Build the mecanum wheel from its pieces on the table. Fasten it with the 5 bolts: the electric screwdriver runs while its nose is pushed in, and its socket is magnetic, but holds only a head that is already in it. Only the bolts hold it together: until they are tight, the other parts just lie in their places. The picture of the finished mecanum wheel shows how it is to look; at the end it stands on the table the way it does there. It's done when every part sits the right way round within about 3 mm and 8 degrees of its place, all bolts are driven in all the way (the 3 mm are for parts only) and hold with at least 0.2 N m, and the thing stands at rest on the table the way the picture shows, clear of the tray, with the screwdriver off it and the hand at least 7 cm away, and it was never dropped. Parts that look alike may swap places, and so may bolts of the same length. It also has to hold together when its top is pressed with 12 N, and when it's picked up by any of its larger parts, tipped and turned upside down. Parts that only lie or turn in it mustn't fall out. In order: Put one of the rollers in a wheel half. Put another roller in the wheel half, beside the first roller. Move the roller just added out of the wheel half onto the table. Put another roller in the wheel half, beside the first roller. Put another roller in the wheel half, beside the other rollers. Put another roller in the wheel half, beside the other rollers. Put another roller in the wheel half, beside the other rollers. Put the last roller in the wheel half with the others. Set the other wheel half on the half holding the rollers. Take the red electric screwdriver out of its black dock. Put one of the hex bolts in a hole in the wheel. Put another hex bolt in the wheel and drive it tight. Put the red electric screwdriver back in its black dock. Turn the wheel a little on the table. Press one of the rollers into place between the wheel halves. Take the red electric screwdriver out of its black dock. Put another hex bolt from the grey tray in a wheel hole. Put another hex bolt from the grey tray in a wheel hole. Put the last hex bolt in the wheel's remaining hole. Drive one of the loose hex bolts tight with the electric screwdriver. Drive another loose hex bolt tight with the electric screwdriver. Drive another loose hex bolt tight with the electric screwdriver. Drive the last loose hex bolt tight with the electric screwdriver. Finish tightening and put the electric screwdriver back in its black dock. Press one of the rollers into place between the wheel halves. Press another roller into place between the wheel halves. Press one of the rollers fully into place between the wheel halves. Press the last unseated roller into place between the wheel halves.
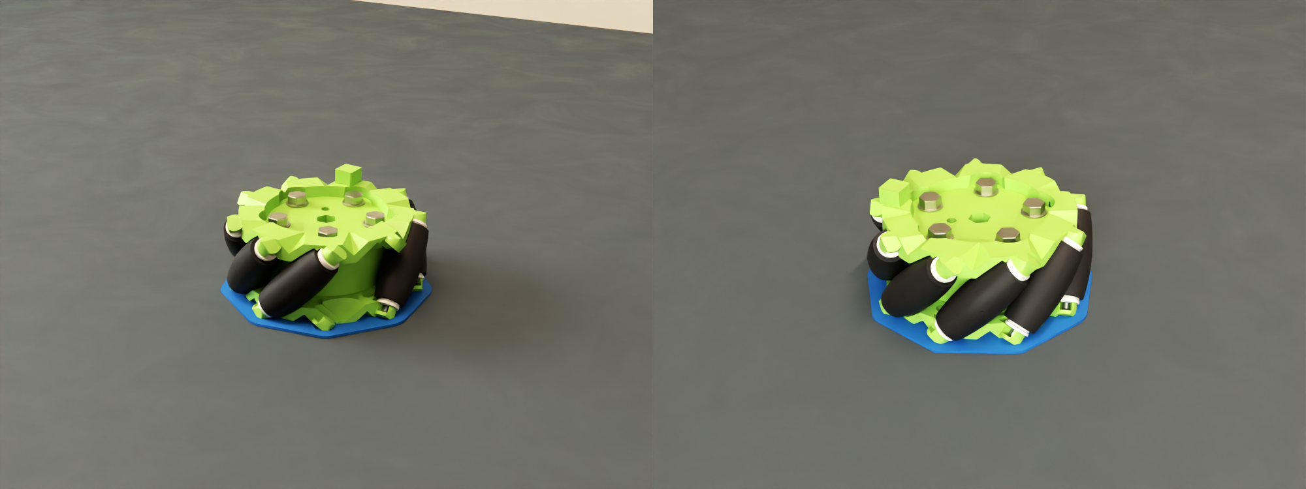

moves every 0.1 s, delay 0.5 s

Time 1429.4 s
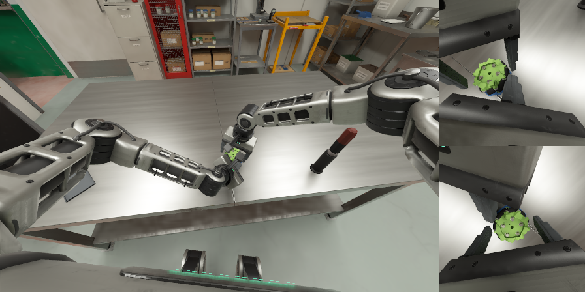C550 R515623342484598507410483540089e575533303 L522627333547560565553540425000e433560305 E505550

L502505503
L501504503
hold
L502503501
hold
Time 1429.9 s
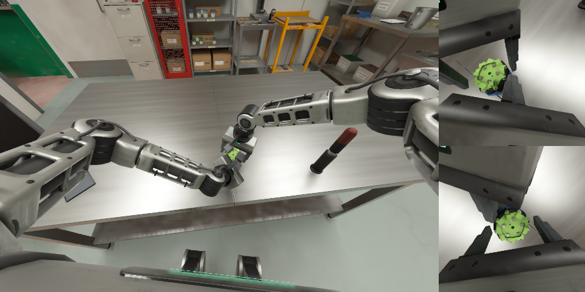C550 R515623342484599507410483540089e575533303 L522627334546560566553541426000e433560305 E505550

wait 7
L502502501
hold
L502501501
L502501500
L501501500
L501500500
L501500499
L500499498
L499498497
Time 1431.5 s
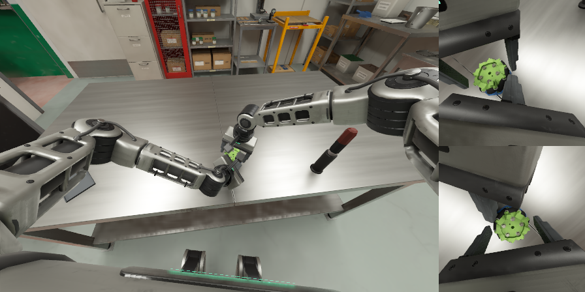C550 R515623342484599507410483540089e575533302 L521627333546560565553541425000e433560305 E505550

L498496495
L498495493
L499493492
L499492490
L498490487
L496489486
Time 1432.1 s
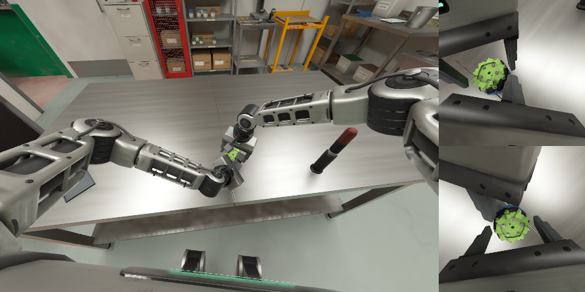C550 R515623342484599507410483540089e575533302 L521626332547560565553540425000e432560305 E505550

L495487485
L496490488
hold
hold
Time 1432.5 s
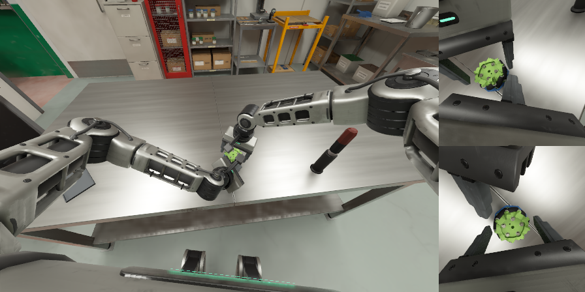C550 R515623342484599507410483540089e575533302 L521624329547560565553540425000e431559305 E505550

L500500500
hold
hold
hold
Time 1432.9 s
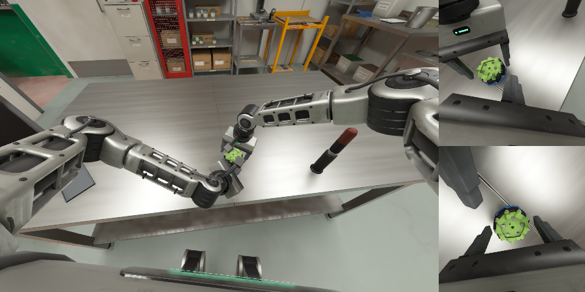C550 R515624342484599507410483540089e575533302 L519619323547560565553540425000e429558305 E505550

hold
hold
hold
hold
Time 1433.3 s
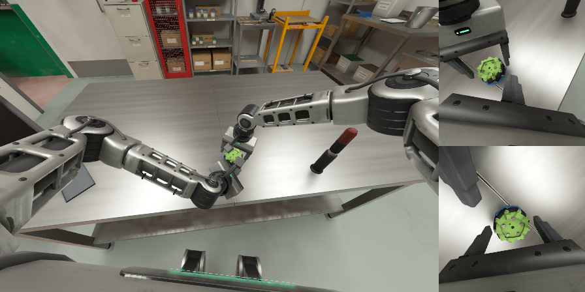C550 R515624342484599507410483540089e575533302 L519618322547560565553540425000e429558305 E505550

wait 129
L499497499
L498493497
L494487494499500500500
L489482490498500501514
R500498500 L480480488496499503507
R500495500 L472481487492498505500
R500491500 L464485489489497507505
R501487500500501500504e502489500 L458489491486497508510
R504485501499506499500 L455492491485497509500
